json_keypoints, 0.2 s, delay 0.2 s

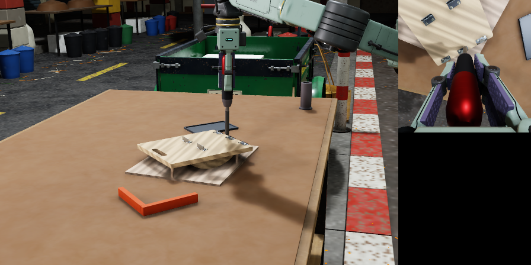R 716 89 196, 1 0 -100, 31 -95 0, 29. Base. Camera 386 1511 483, 27 -92 -28, -96 -27 -2
{"arm": {"points": [714.3, 88.9, 316.4, 708.5, 112.8, 196.4, 723.6, 66.0, 196.4]}, "base": [0.0, 0.0, 0.000]}

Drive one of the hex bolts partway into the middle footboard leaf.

{"arm": {"points": [712.9, 88.2, 313.7, 709.4, 105.3, 193.7, 720.1, 72.0, 193.7]}}
